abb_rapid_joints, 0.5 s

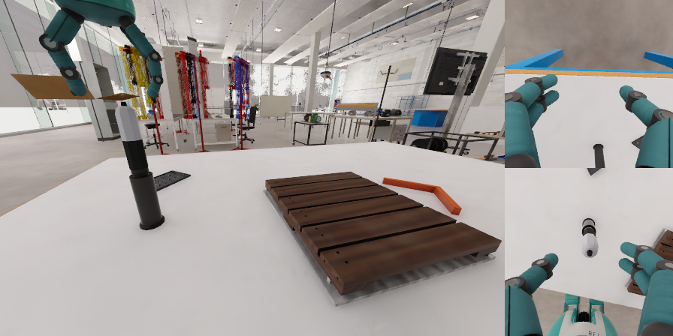R joints 120 34 -70 68 -81 101 -34, 554 -9 267, 0 -1 -100, 9 -100 1, 80, tips 0 -49 146, 12 48 146, -12 48 147. L joints 123 69 -115 68 -61 74 -1, 601 376 169, 0 0 -100, 96 -29 0, 79, tips 0 49 145, 12 -48 147, -12 -48 146. Torso joints 422. Base. Head -30 20. Camera 182 -47 236, 81 -47 -34, -50 -87 0
T_ROB_R: MoveAbsJ [120.0,34.2,-70.2,67.9,-81.3,100.6,-34.0], vmax, fine, tool0;
T_ROB_R: g_MoveTo 79.9;
T_ROB_R: Set_thumb [0.0,-49.2,145.8];
T_ROB_R: Set_index [11.5,48.0,146.5];
T_ROB_R: Set_middle [-11.5,47.6,146.5];
T_ROB_L: MoveAbsJ [123.2,69.1,-115.2,67.7,-61.1,74.4,-1.3], vmax, fine, tool0;
T_ROB_L: g_MoveTo 79.5;
T_ROB_L: Set_thumb [0.0,49.0,145.1];
T_ROB_L: Set_index [11.5,-47.6,146.6];
T_ROB_L: Set_middle [-11.5,-47.6,146.3];
Set_torso [422.4];
Set_base [0.0,0.0,0.0];
Set_head [-30.0,20.0];

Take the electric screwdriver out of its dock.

T_ROB_R: MoveAbsJ [114.9,34.5,-72.5,72.5,-84.0,95.3,-21.8], vmax, fine, tool0;
T_ROB_R: g_MoveTo 80.2;
T_ROB_R: Set_thumb [0.0,-49.4,145.8];
T_ROB_R: Set_index [11.5,48.3,146.5];
T_ROB_R: Set_middle [-11.5,48.0,146.5];
T_ROB_L: g_MoveTo 80.1;
T_ROB_L: Set_thumb [0.0,48.6,145.1];
T_ROB_L: Set_index [11.5,-47.9,146.6];
T_ROB_L: Set_middle [-11.5,-47.9,146.3];
